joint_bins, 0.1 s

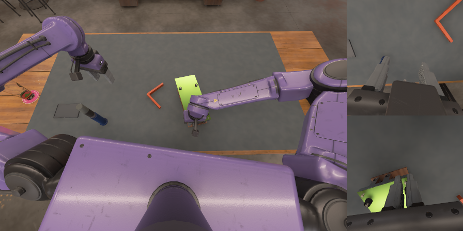R joints 97 26 57 124 58 72 -114, 321 -54 98, -1 1 -100, -24 97 1, 11. L joints 133 86 50 123 -53 -109 66, 411 360 270, 4 1 -100, -10 -100 -1, 60. Torso joints 799. Base. Camera 105 9 728, 36 5 -93, 14 -99 0

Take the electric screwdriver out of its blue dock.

125 138 135 123 145 127 123 30 130 145 133 130 133 110 107 163 128 128 128 128
